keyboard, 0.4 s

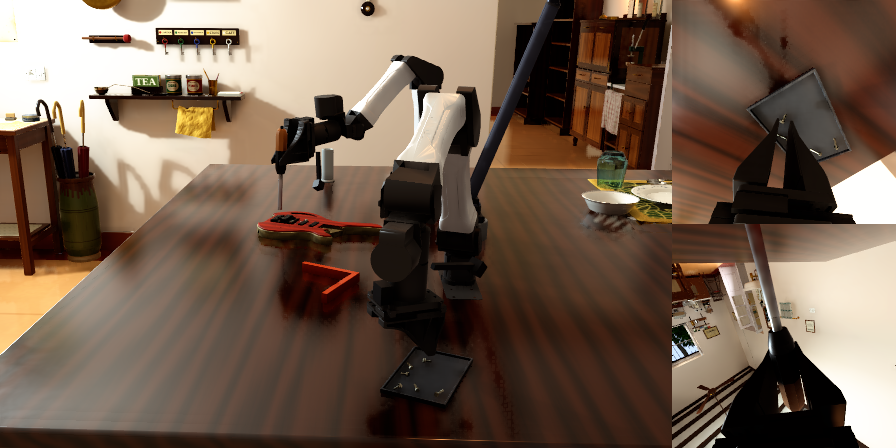R -139 326 1641, -71 8 -70, 71 2 -71, 27. L 145 472 936, -2 100 -1, 36 0 -93, 14. Camera 1262, 0 28 96, 100 -1 0

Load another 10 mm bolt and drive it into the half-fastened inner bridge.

R> x10 L> d1 r11 w2 k1 q33 j1 x1
